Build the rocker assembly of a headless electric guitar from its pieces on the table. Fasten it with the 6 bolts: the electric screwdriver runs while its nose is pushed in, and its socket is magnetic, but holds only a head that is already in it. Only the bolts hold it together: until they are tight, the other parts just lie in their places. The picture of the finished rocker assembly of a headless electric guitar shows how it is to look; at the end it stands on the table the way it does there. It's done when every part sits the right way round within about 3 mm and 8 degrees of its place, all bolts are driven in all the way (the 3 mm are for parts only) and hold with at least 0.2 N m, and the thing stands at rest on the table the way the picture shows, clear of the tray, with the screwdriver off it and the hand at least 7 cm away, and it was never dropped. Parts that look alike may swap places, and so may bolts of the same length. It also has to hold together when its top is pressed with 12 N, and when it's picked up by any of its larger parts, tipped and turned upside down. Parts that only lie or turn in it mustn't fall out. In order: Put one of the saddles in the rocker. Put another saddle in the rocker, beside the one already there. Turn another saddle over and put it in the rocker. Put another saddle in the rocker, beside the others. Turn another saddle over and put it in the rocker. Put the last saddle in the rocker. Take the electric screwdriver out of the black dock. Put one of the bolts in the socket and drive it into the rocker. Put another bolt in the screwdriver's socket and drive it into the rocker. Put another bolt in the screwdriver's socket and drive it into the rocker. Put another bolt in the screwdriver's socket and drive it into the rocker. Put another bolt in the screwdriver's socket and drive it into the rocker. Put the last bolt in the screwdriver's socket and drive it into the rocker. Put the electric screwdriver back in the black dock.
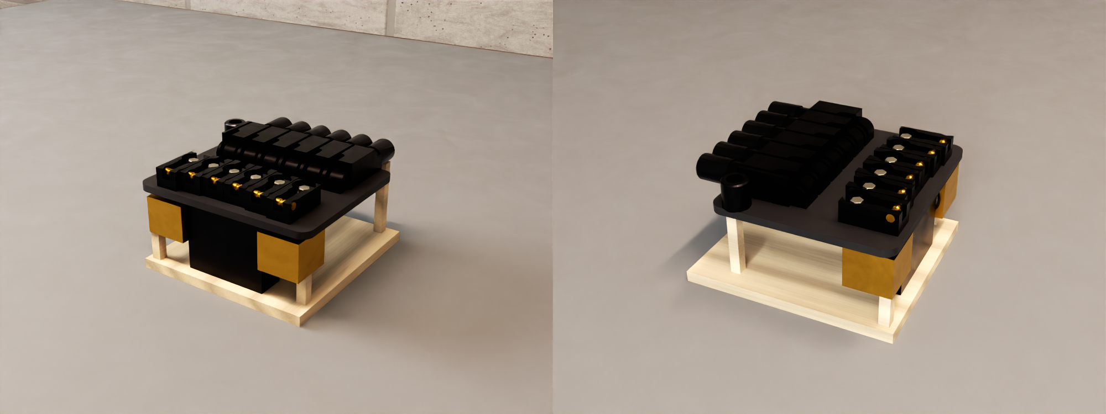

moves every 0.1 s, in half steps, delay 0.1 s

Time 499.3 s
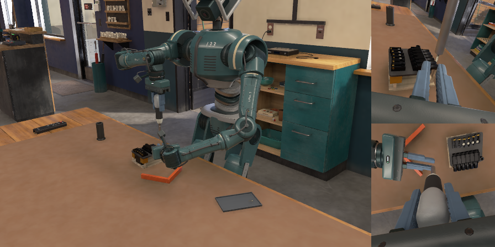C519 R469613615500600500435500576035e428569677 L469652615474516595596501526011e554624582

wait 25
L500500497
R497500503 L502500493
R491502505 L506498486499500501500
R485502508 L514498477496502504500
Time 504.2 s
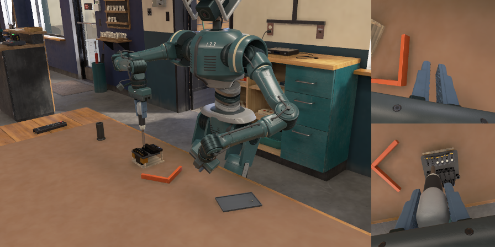C519 R449624628500600500435500576035e420574697 L511663580481574564565558451011e589606567

R500514500 L543510467474526513500
R500512500 L541510468474526513500
R500508500 L543510467475526512500
R500506500 L544510465477526510500
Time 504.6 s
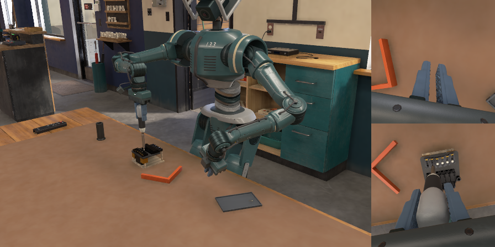C519 R449627628500600500435500576035e421576697 L520665573485584553549553430011e595601566

R501506499 L544510465475528509500
L543510467477528507500
L541510465477528507500
R500498500 L540510464477528507500
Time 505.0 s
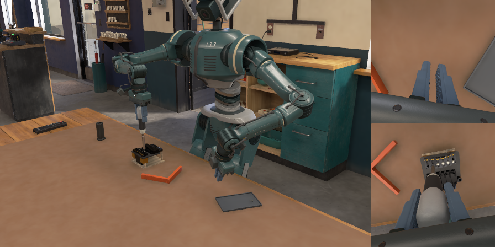C519 R449629628500600500435500576035e421576697 L529668565488591540529542414011e601595566

L540508464477530505500
L541508465477530505500
L543508467476530503500
L546510467477530502500
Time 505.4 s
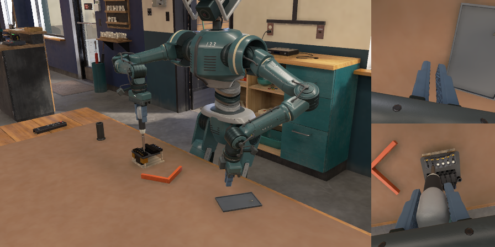C519 R449629628500600500435500576035e421576697 L538670557492596526508527404011e606588565

L544510465479530500500
L543510464479532500500
L540510464479532498500
L539510465480530496500
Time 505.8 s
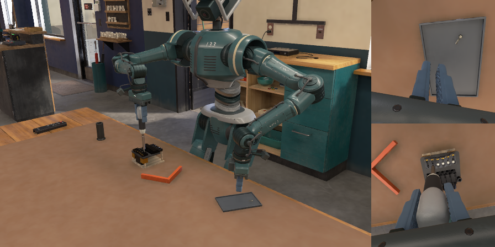C519 R449629628500600500435500576035e421576697 L547672550496599512485511402011e610581565

L535514471483526496500
L528516477487518498500
L516516485492512500500
L506516492
